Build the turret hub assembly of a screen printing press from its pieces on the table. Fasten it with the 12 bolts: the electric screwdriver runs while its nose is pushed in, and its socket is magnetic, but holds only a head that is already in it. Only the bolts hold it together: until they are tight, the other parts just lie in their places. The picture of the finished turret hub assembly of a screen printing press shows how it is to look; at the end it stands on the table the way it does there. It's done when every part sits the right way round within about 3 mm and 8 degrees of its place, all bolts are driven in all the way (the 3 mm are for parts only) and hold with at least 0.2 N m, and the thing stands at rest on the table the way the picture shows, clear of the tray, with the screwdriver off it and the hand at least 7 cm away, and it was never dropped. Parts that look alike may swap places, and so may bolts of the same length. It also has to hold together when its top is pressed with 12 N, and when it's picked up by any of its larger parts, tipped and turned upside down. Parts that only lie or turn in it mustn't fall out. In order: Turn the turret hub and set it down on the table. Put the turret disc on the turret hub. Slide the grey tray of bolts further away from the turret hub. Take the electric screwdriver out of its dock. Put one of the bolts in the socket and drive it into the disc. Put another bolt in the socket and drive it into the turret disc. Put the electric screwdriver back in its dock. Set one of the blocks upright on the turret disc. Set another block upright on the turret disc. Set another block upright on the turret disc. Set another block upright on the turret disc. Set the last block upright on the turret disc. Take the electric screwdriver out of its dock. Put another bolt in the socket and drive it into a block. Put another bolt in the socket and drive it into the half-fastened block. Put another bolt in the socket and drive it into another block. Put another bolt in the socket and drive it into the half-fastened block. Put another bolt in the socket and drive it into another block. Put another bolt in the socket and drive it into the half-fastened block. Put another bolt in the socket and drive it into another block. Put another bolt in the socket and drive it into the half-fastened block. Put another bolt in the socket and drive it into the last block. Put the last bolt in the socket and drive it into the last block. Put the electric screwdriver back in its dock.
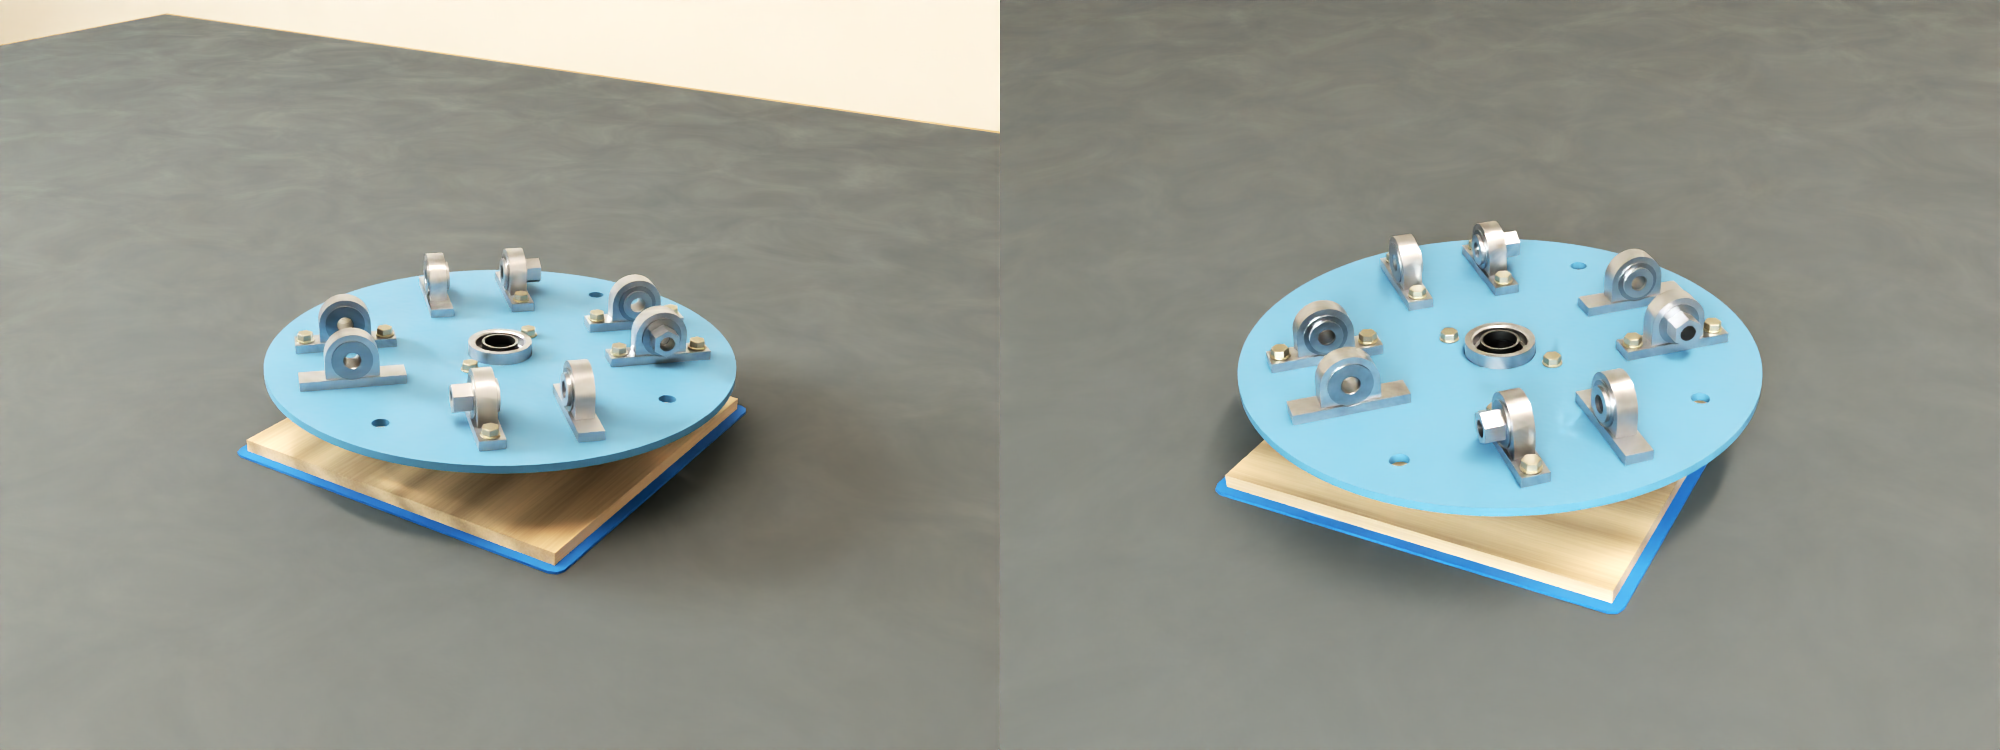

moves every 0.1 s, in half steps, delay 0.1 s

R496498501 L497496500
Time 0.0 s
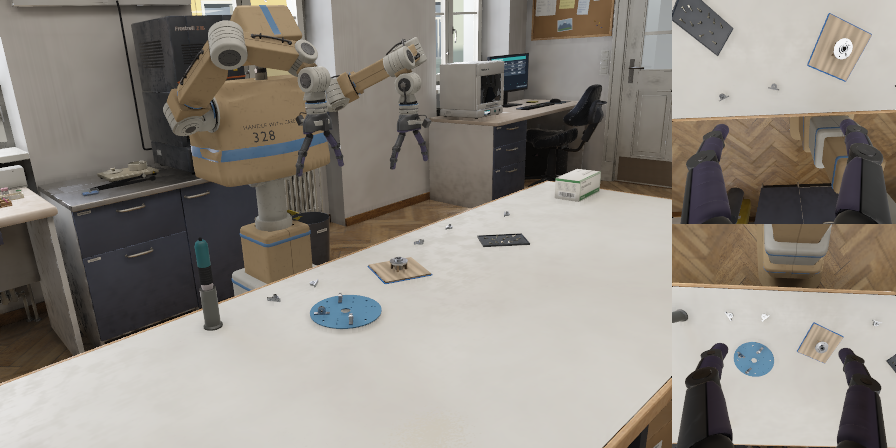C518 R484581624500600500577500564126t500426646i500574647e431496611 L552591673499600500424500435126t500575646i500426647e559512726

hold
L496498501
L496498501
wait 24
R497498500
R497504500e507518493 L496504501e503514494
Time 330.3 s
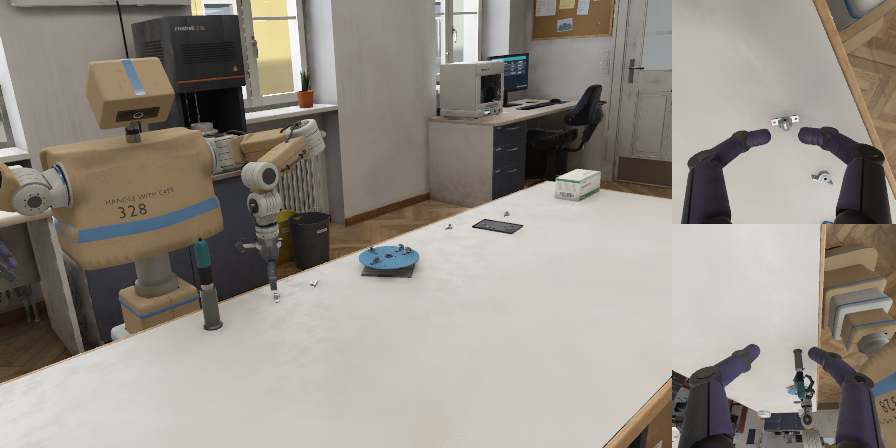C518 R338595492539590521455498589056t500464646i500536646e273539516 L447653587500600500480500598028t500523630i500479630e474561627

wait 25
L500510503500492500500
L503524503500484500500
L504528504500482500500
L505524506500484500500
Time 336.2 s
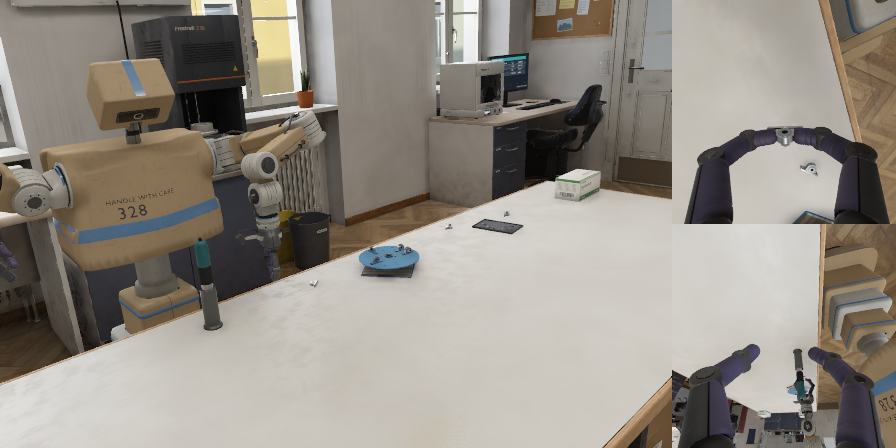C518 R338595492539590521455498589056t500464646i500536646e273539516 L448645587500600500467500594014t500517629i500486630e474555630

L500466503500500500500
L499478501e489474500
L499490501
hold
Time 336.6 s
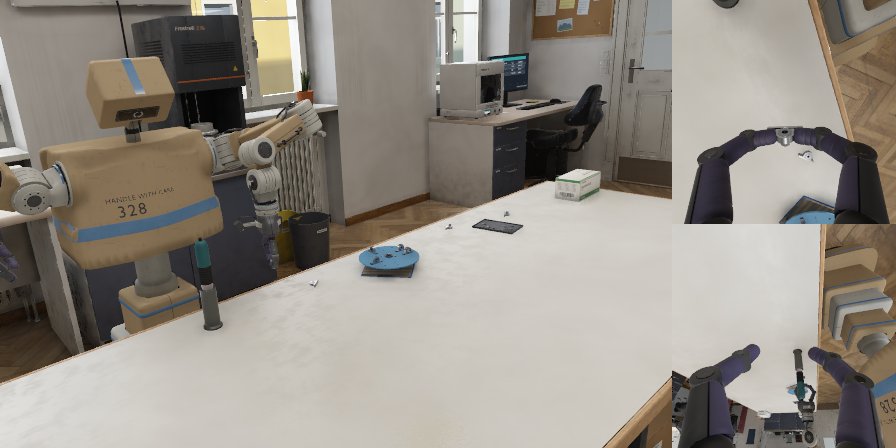C518 R338595492538590521455498589056t500464646i500536646e273539516 L448637587500600500467500594014t500517629i500486630e472547631

hold
hold
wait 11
B500504500
B500516500
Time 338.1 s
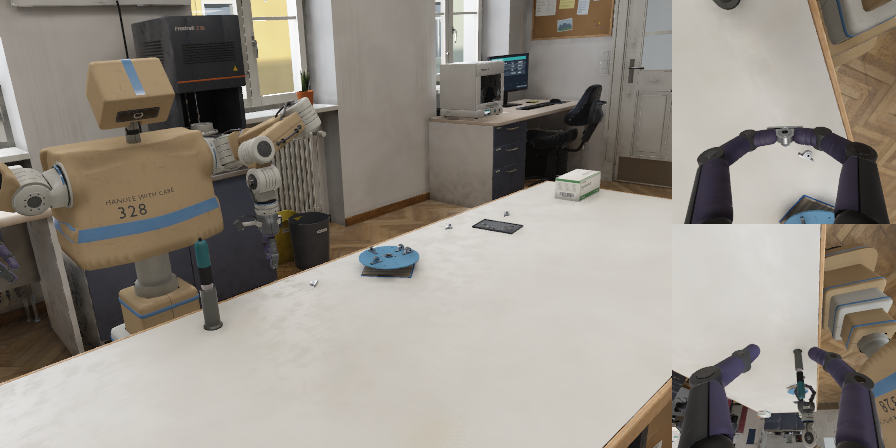C518 R338595492539590521455498589056t500464646i500536646e273539516 L448637587500600500467500594014t500517629i500486630e472547631

B501531499
B501544498
B501552499
B501557499
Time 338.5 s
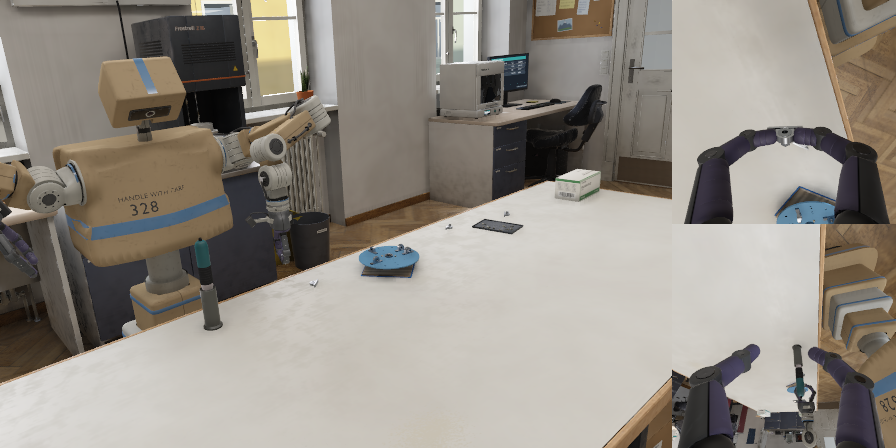C518 R347594500539590521455498589056t500464646i500536646e282539525 L457637594500600500467500594014t500517629i500486630e482547639

L497496500 B501557498
B501549499
B500540499
B500527499
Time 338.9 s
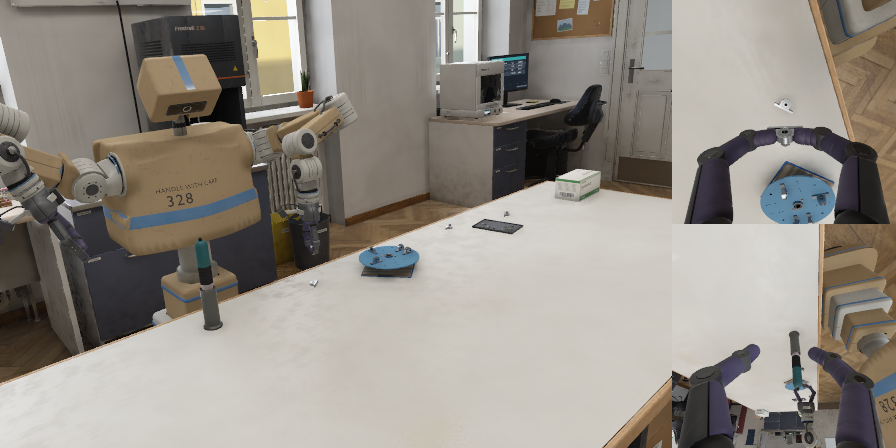C518 R365594515538590521456498590056t500464646i500536646e299539540 L475637609499600500467500595014t500517629i500486630e499547653

hold
hold
hold
hold
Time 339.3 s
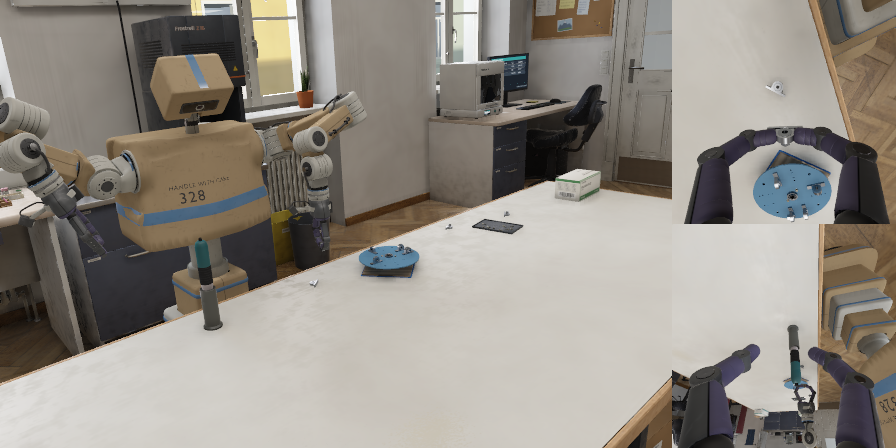C518 R369595519539590521456498590056t500464646i500536646e304539544 L480637613500600500468500595014t500517629i500486630e504547657

hold
hold
hold
hold
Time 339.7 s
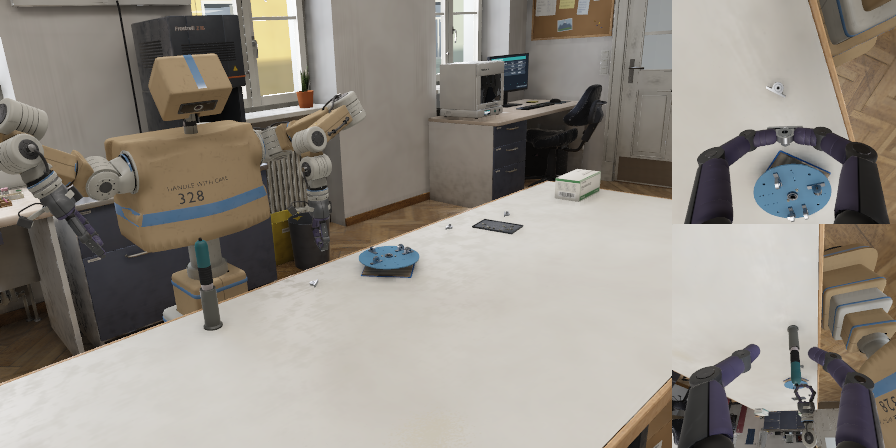C518 R369595519539590521456498590056t500464646i500536646e304539544 L480637613500600500468500595014t500517629i500486630e504547657

hold
hold
hold
hold
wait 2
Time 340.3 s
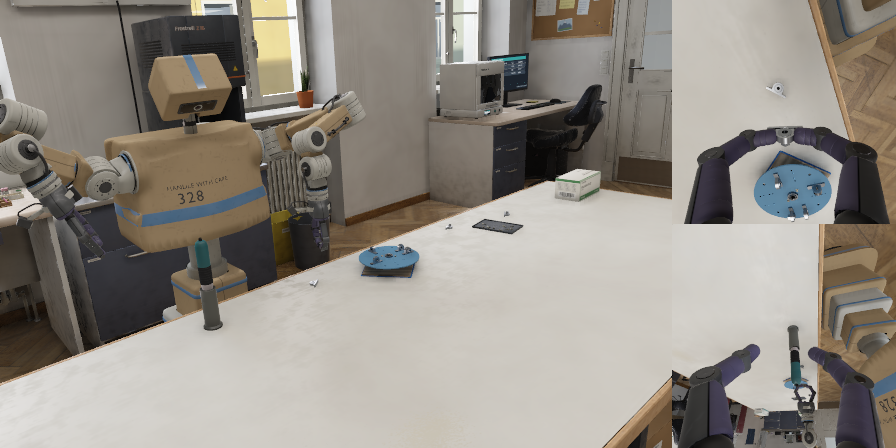C518 R369595519539590521456498590056t500464646i500536646e304539544 L480637613500600500468500595014t500517629i500486630e504547657

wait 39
L501498504
L516500515500498500500
L536502530500494500500
L556506546500492500500
L571510559499490499500
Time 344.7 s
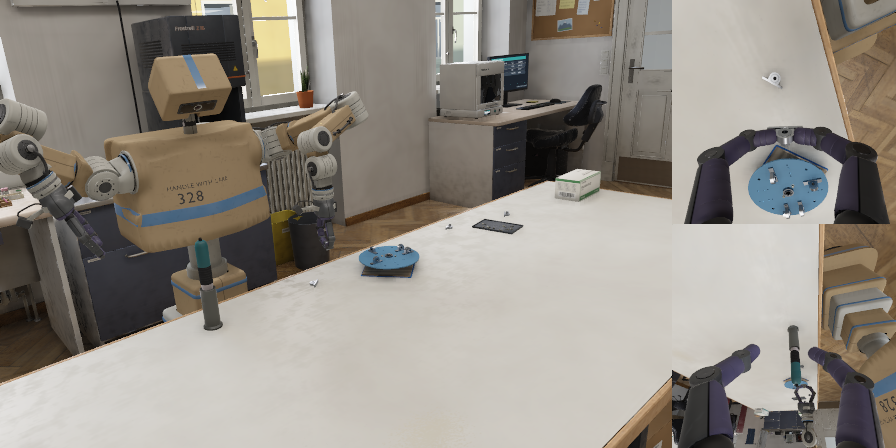C518 R369595519539590521456498590056t500464646i500536646e304539544 L485638617500600500465500594014t500517629i500486630e506547661

L579510568499488499500
L581508567501486499500e524510576
L581508564501486499500
L583506563500488497500
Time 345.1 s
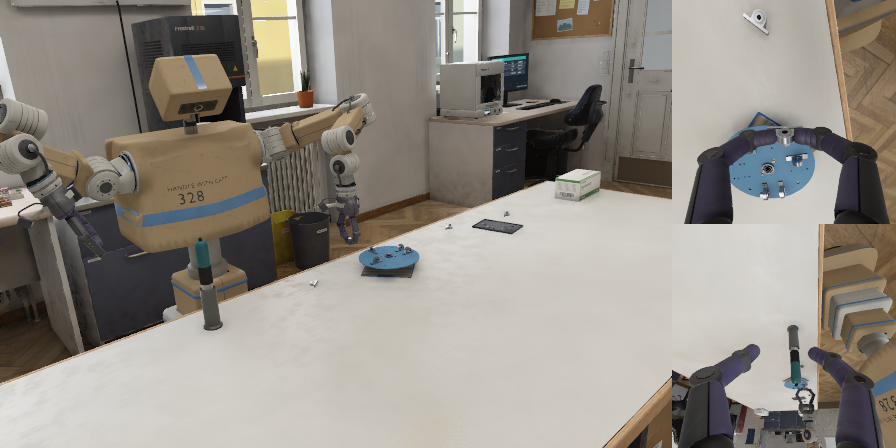C518 R369595519539590521456498590056t500464646i500536646e304539544 L502640630500600500456500590014t500517629i500486630e513550677

L580506560500488497500
L577506557501488499500e505510550
L563510548500490497500
L549518539500492497500
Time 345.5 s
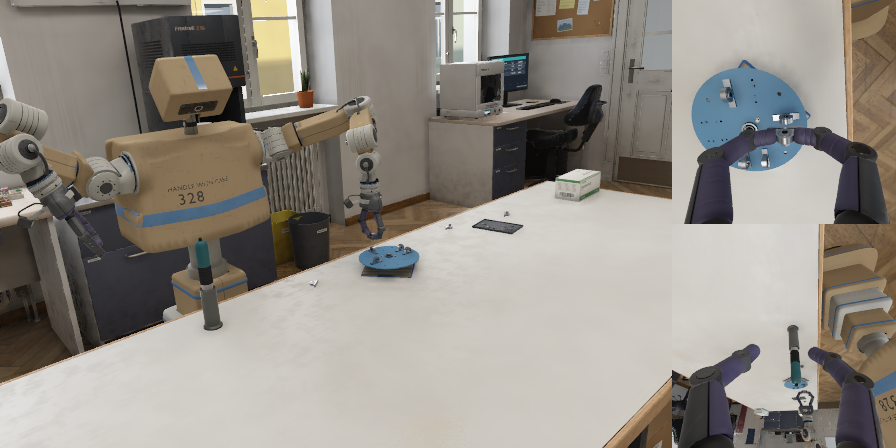C518 R369594519539590521456498590056t500464646i500536646e304540544 L519642643501600500449501586014t500517629i500486630e515554692

L533528524
L514532509500498500500
L503528503
L499518501
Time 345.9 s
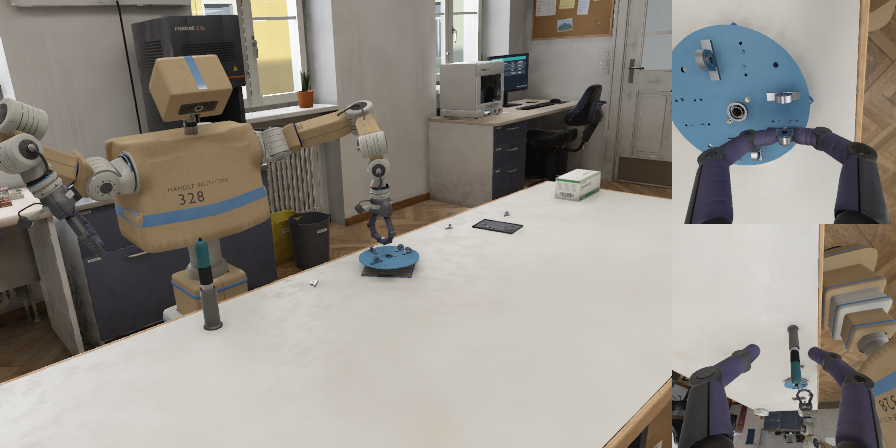C518 R369595519539590521456498590056t500464646i500536646e305540544 L525649647501600500446501584014t500517629i500486630e516558695

L499510501
hold
hold
hold
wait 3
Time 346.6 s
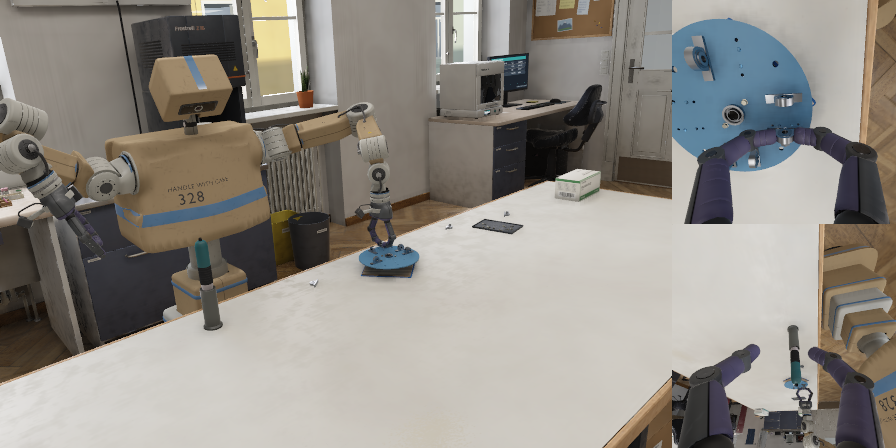C518 R369595519539590521456498590056t500464646i500536646e305540544 L525651647501600500446501584014t500517629i500486630e516559695

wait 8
L499498501
L497502500499498501500
L497504500497498503500
L497504500497500506500
hold
hold
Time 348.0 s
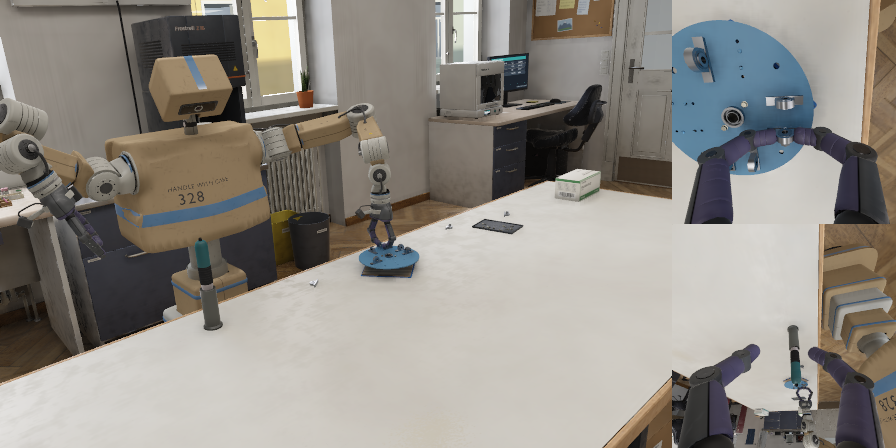C518 R369595519539590521456498590056t500464646i500536646e305540544 L525652646499600498446501584014t500517630i500486630e516560695

L500498503
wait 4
L497498503
L497500503
hold
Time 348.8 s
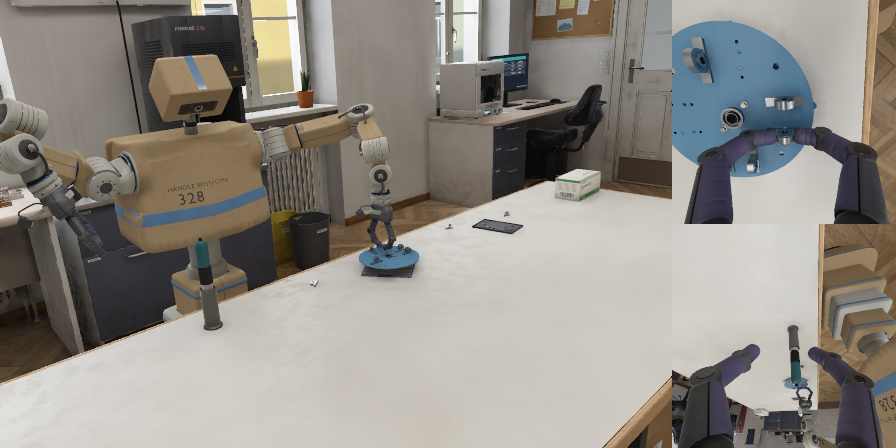C518 R369595519539590521456498590056t500464646i500536646e305540544 L525652646498600498446501584014t500517630i500486630e516560696

L500500503
hold
hold
L498498504
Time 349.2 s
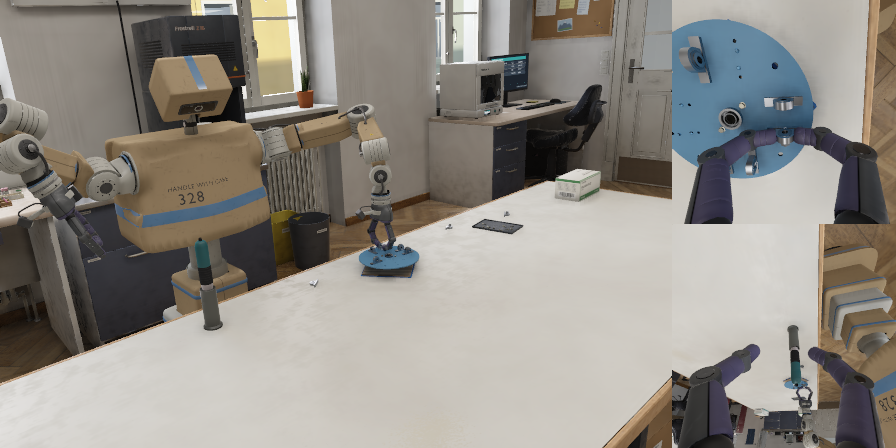C518 R369595519539590521456498590056t500464646i500536646e305540544 L525653646498600498446501584014t500517630i500486630e517561696

hold
L497500503
L496500501
L497498500
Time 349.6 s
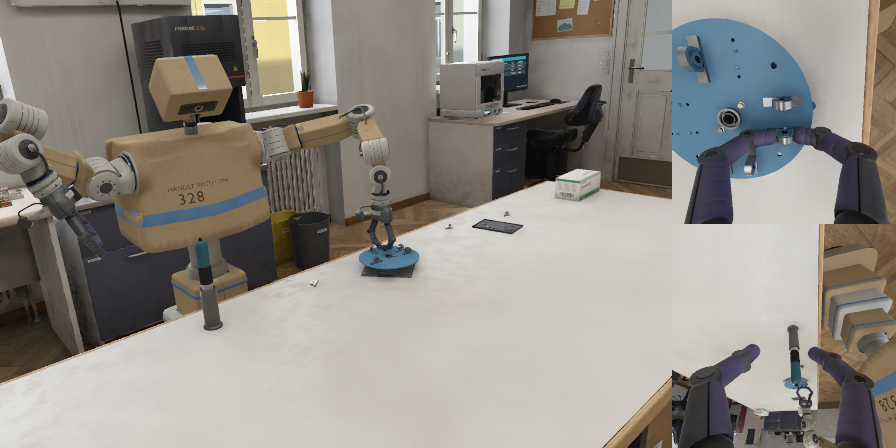C518 R369594519539590521456498590056t500464646i500536646e305540544 L525653647498600498446501584014t500517629i500486630e517561696

hold
hold
L499500501
hold
hold
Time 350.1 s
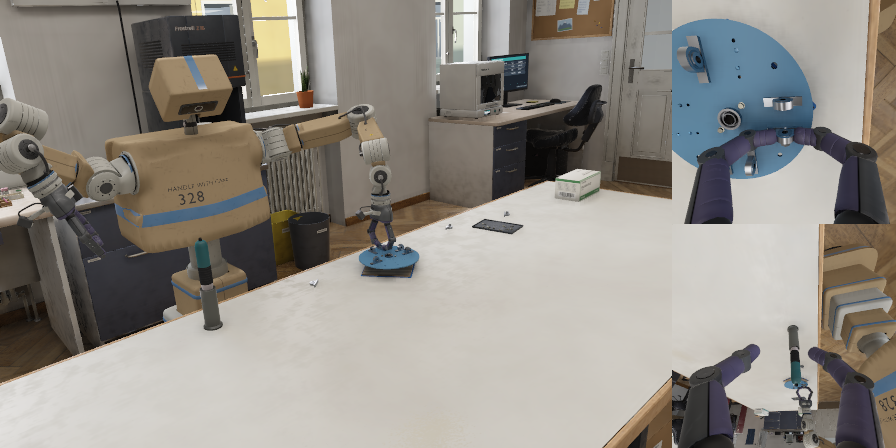C518 R369595519539590521456498590056t500464646i500536646e305540544 L525653647498600498446501584014t500517630i500486630e517561696

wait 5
Li500513493
Lt500496498i500506497
L499498501t500501500i500500501
Lt500503500i500498500
Lt500505500i500495500
Lt500505500i500493500
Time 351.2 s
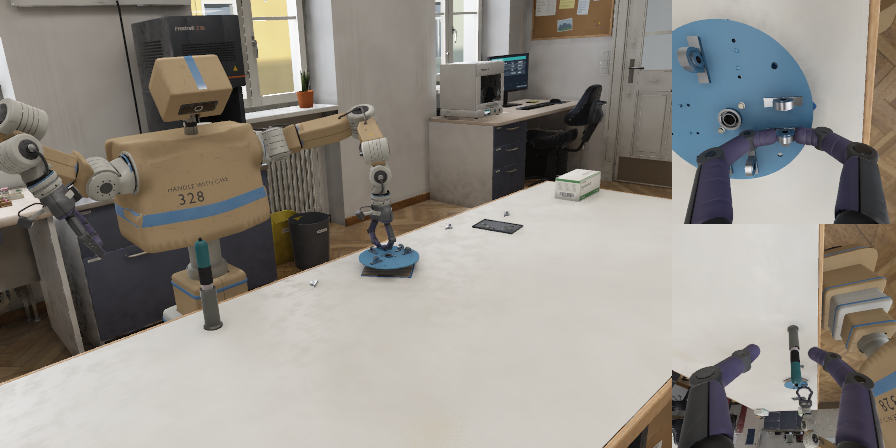C518 R369595519539590521456498590056t500464646i500536646e305540544 L525653647498600498446501584017t500518630i500485630e517561696

Lt500503500
Lt500501500
hold
hold
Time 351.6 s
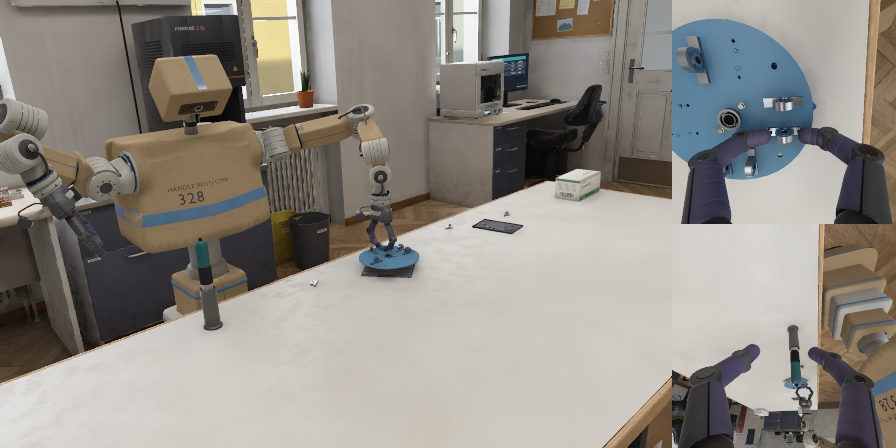C518 R369594519539590521456498590056t500464646i500536646e305540544 L525653647498600498446501584028t500523630i500478630e517561696

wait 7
L499494501
L500482503
L500468503
L499456501e496476501
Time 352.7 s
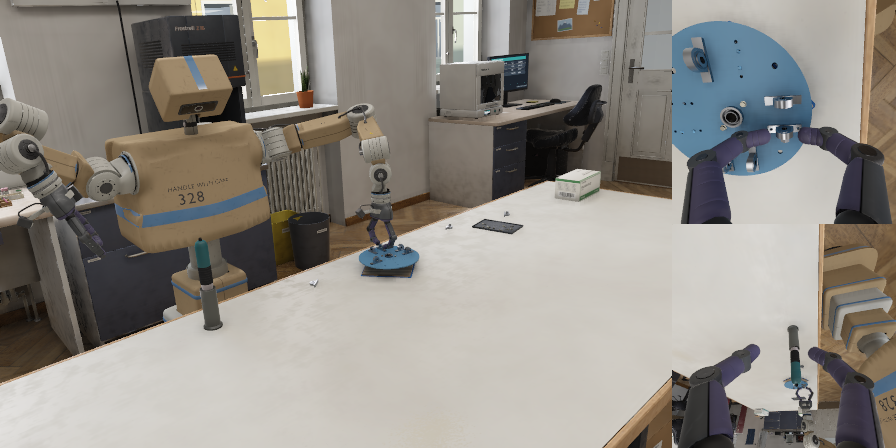C518 R369595519539590521456498590056t500464646i500536646e305540544 L525651647498600498446501584028t500523630i500478630e516560696

L497452503
L499452501
L500456503
L500466503
